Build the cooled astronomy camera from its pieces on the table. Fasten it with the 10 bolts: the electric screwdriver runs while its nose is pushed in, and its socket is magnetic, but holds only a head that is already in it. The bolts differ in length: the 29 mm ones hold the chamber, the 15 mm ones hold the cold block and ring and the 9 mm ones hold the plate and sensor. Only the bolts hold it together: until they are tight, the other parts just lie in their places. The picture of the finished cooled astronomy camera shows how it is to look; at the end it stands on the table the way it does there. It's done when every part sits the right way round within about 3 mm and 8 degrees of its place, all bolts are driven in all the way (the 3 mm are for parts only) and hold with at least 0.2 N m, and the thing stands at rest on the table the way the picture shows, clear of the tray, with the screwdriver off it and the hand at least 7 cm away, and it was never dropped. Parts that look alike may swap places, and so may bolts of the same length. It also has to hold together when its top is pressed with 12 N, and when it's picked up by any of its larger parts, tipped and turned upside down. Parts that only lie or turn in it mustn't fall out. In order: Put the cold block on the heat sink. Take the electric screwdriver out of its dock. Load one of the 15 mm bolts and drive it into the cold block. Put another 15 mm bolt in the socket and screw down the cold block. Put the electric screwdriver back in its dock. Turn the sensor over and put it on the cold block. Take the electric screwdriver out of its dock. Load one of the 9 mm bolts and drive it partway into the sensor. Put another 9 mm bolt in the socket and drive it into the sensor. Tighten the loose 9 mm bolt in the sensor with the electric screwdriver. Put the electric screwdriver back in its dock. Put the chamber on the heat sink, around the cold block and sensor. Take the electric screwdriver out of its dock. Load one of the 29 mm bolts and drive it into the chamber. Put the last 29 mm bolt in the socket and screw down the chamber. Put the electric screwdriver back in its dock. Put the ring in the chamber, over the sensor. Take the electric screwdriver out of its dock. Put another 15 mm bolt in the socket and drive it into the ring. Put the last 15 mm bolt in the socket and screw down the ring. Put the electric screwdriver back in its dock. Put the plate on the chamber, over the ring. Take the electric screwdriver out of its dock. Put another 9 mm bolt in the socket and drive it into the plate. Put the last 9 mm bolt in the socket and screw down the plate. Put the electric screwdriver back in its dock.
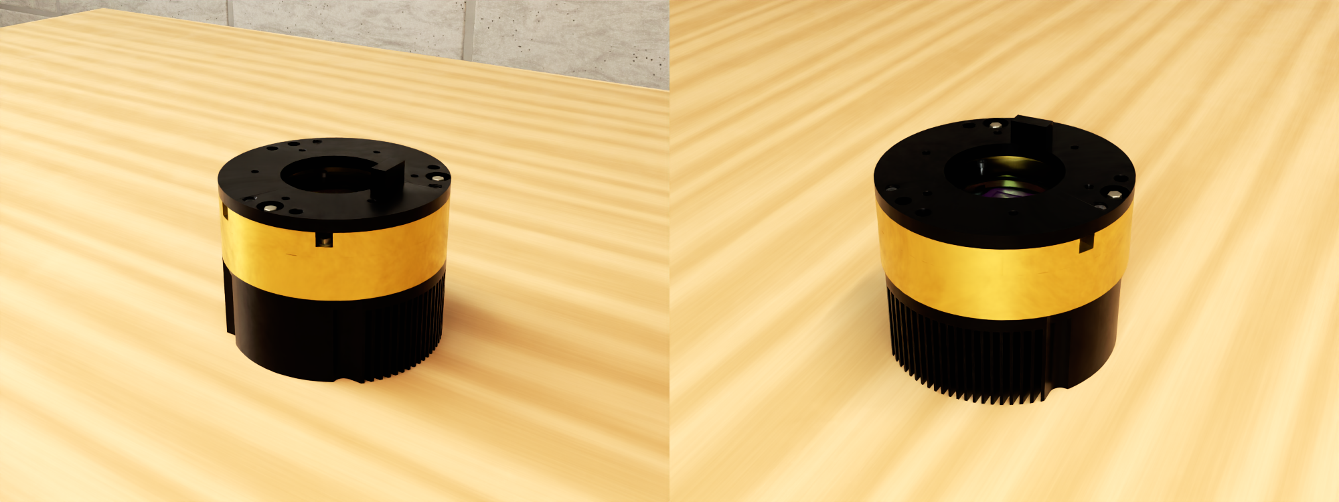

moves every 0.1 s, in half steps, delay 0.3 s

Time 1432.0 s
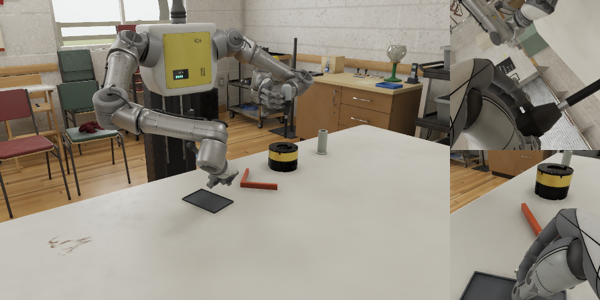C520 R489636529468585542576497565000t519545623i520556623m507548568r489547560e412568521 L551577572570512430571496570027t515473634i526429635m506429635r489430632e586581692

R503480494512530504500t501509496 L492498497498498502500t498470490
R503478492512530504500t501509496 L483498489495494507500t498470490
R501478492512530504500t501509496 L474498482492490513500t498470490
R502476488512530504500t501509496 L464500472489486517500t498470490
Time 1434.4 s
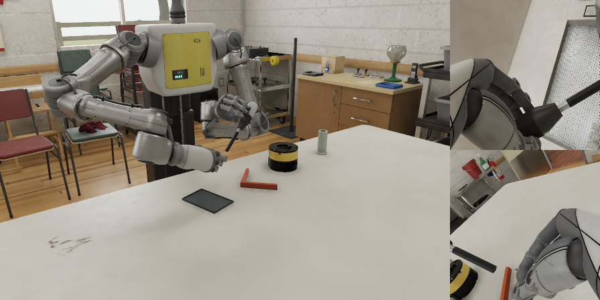C520 R491605511536541584590510457000t519545623i520556623m507548568r489547560e378557522 L514582542577522440527575561027t515473634i525430635m506430635r490430632e531621653

Lt499469489
Lt499469489
Rt501509495 Lt499469489
Rt501509495 Lt499469489
Rt501509495 Lt499469489
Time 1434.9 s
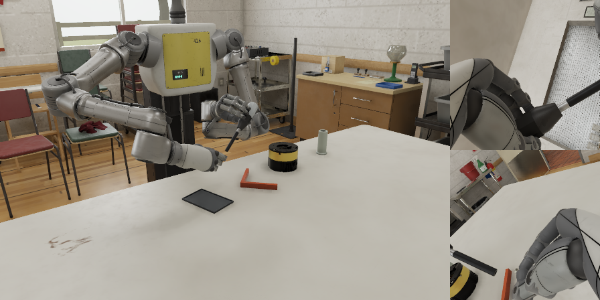C520 R491604511537540584589511456000t519545623i520556623m507548568r489547560e378557522 L514583542576522439527575561027t515473634i525430635m506430635r490430632e531621653

Rt501509496 Lt499469489
Rt501509496 Lt499469489
Rt501509496 Lt499469489r500505498
Rt501509496 Lt499469489
Rt501509496 Lt499469489
Rt501509496 Lt499469489
Rt501509495 Lt499469489r499504499
Rt501509495 Lt499469489
Rt501509495 Lt499469489
Rt501509496 Lt499469489
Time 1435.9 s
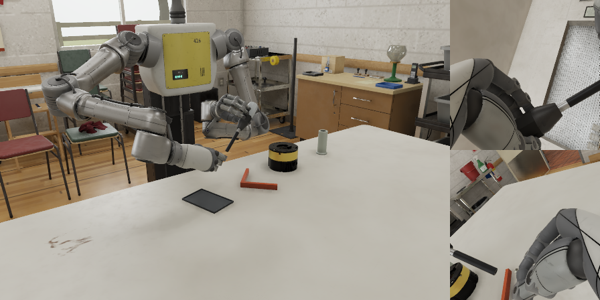C520 R491604511537540584589511456000t519545623i520556623m507548568r489547560e378557522 L514583542576522439527575561027t515473634i525430635m506430635r489430631e531621653

Rt501509496 Lt499469489
Rt501509496 Lt499469489
Lt499469489
Lt499469489
Lt499469489
Ri501494498 Lt499469489
L498494500502498500500t499469489
Rt501509495 L493488495504496501500t499469489e488496476
Rt501509495 L486480486510490500500t499469489
Rt501509495 L481474477516484498500t499469489
Rt501509495 L476468470520482499500t499469489e439484426
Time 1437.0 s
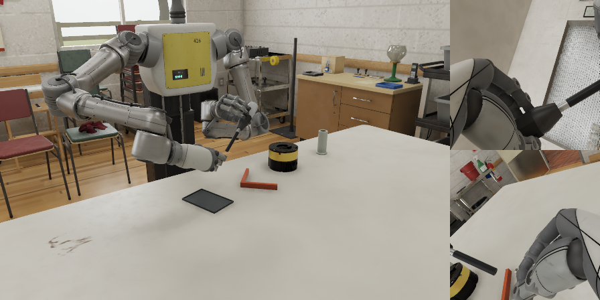C520 R491604511537540584589511456000t519545623i520556624m507548568r489547560e378557522 L514582542577523440526574562027t515473634i525430635m506430635r489430631e530621651

Rt501509495 L471460467522482501500t499469489e449470411
Rt501509495 L470464469522482501500t499469489e461460409
Rt501509495 L474474474520486501500t499469489e478458420
Rt501509495 L481486481514490500500t499469489e493466442
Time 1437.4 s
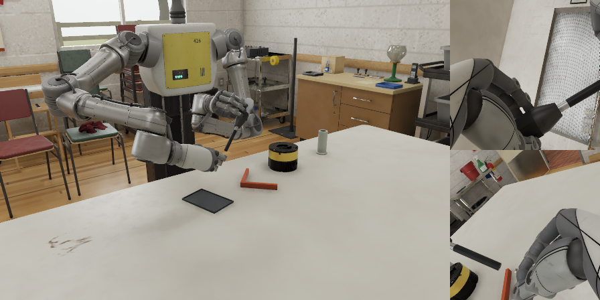C520 R491604511537540584589511456000t519545623i520556624m507548568r489547560e378557522 L510577537583529453519566573027t515473634i525430635m506430635r489430632e518618637

R501498504t501509495 L487496490t499469489e502476464
Rt501509495 L493502495502498500500t499469489e509484479
Rt501509495 Lt499469489e514488486
R500496502t501509495 L500500500t499469489
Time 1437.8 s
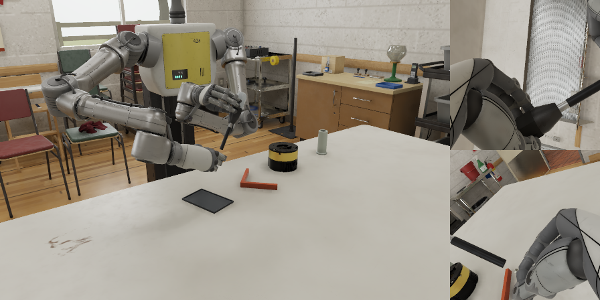C520 R491604511537540584589511456000t519545623i520556624m507548568r489547560e378557522 L505574531587534465511556582027t515473634i525430635m506430635r489430632e516611624

Rt501509495 Lt499469489
Rt501509495 Lt499469489
Rt501509495 Lt499469489
Rt501509495 Lt499469489
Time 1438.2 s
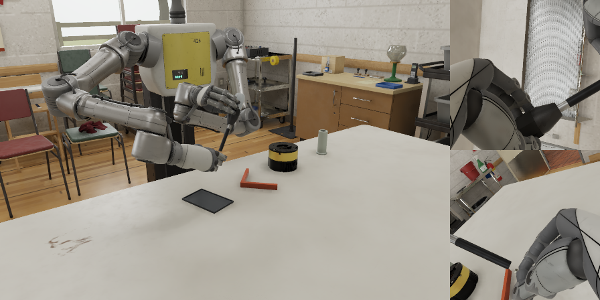C520 R491604511537540584589511456000t519545623i520556624m507548568r489547560e378557522 L505574530587534465511556582027t515473634i525430635m506430635r489430632e518609622

Lt499469489
Lt499469489
Lt499469489r501504499
Ri501495498 Lt499469489
Lt499469489
Lt499469489
Lt499469489
Lt499469489
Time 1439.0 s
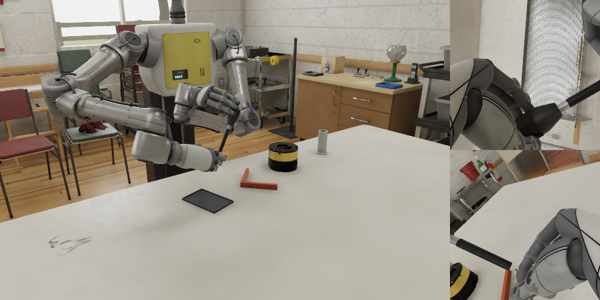C520 R491604511537540584589511456000t519545623i520556624m507548568r489547560e378557522 L504574530587534465511556582027t515473634i525430635m506430635r490430632e518609622

L497496504t499469489e507492491
L493498503t499469489e512488488
L494500501t499469489e512488488
L498502502t499469489e514488488
L498502502t499469489e516488488
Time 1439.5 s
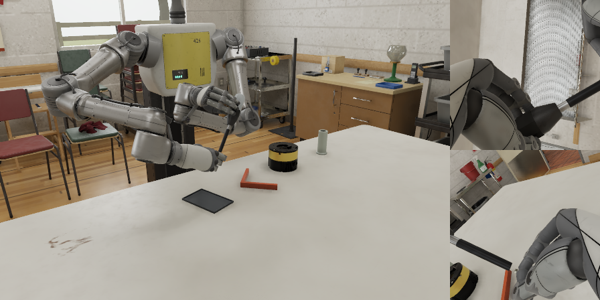C520 R491604511537540584589511456000t519545623i520556624m507548568r489547560e378557522 L504574530587534465511556582027t515473634i525430635m506430635r490430632e519608621

L498500502t499469489e514488488
L500498500t499469489e514486488
L500500500t499469489e514486488
Lt499469489e514486488
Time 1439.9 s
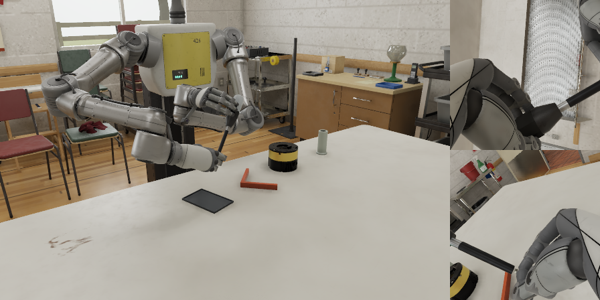C520 R491604511537540584589511456000t519545623i520556624m507548568r489547560e378557522 L503575530587534465511556582027t515473634i525430635m506430635r490430632e521607620

L499498504t499469489e514488488
Lt499469489
Lt499469489
Lt499469489
